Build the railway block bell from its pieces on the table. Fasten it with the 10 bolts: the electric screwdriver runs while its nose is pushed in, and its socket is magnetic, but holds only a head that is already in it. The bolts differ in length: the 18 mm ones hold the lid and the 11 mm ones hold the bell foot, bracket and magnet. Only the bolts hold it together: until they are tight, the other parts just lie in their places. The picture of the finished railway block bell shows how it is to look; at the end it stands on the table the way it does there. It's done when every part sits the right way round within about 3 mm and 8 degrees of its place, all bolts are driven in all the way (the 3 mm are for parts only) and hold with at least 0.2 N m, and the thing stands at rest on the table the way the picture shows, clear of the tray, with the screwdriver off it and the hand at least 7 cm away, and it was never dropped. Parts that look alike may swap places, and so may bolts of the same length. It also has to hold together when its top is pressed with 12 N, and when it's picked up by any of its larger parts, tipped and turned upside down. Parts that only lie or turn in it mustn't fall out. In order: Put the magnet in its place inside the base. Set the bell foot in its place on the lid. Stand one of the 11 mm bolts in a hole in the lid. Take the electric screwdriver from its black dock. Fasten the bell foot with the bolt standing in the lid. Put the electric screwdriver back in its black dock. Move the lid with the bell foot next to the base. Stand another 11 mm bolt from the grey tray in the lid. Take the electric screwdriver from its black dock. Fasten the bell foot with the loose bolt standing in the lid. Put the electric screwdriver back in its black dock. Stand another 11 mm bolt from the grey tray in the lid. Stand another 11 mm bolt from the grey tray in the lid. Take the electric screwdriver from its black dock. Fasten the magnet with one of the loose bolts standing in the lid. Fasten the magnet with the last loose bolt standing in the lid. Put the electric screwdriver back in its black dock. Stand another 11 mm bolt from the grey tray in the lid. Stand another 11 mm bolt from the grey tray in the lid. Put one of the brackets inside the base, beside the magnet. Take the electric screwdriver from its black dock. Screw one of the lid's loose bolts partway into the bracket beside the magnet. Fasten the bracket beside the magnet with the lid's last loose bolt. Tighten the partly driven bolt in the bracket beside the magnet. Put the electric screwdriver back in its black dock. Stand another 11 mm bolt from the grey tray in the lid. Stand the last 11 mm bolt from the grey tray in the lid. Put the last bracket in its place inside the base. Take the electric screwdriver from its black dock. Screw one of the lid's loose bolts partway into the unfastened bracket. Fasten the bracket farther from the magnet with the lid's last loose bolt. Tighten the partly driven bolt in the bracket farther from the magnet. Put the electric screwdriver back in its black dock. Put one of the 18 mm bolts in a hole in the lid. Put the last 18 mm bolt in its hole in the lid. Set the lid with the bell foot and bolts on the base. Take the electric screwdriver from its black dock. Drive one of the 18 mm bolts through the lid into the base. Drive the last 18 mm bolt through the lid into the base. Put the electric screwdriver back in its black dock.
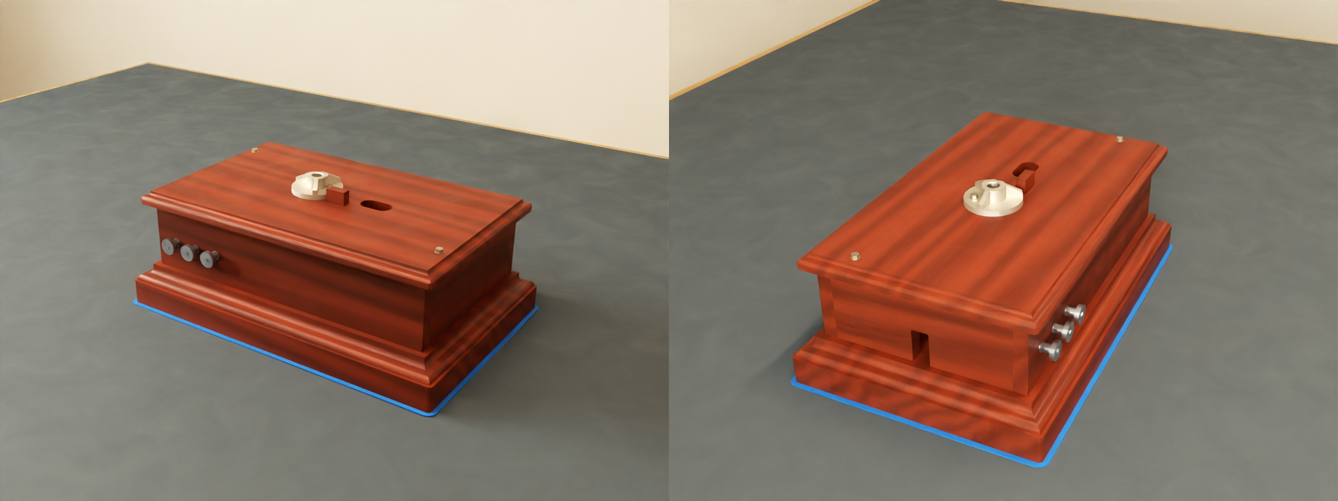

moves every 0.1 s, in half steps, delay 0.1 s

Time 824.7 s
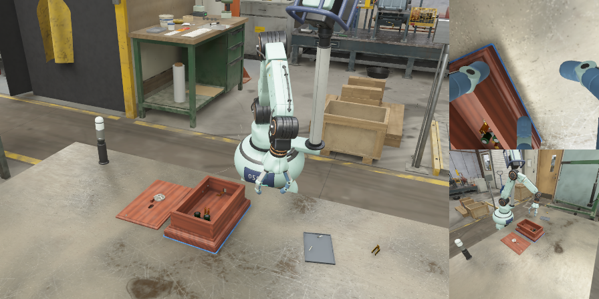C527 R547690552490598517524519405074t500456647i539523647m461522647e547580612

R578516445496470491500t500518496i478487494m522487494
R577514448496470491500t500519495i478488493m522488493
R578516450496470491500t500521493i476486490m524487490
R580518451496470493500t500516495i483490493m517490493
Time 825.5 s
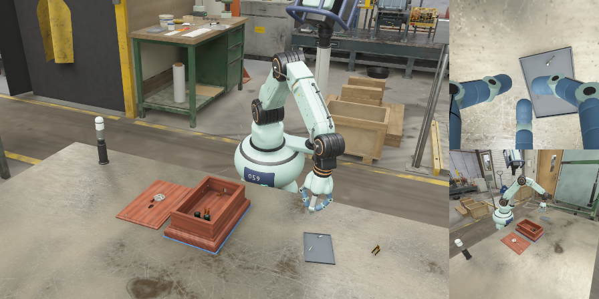C527 R582697529494599509565511425040t500470646i524514646m477514645e562595595

R582522445495474494500
R582522445496474496500
R583520447496474496500
R581518448496474496500
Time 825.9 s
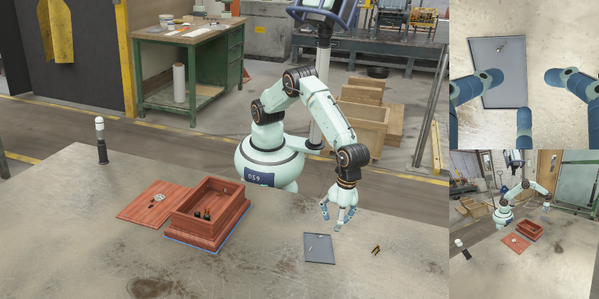C527 R600702517496600506579506439049t500467647i528516646m472516646e572608587

R574520451496476496500
R566522458496478496500
R553518467496482496500
R540516473496486497500
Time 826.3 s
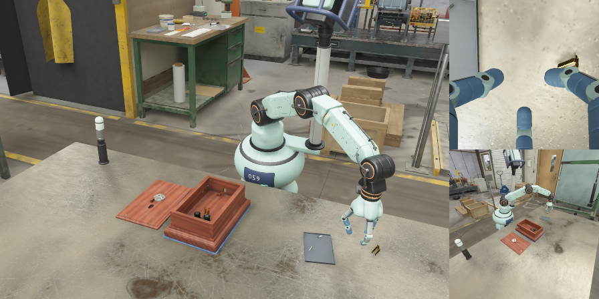C527 R616706507498600503589503454050t500467647i528516646m472516646e581625581

R526516480496488497500
R515516490497492499500
R506508495497496499500
R502502499
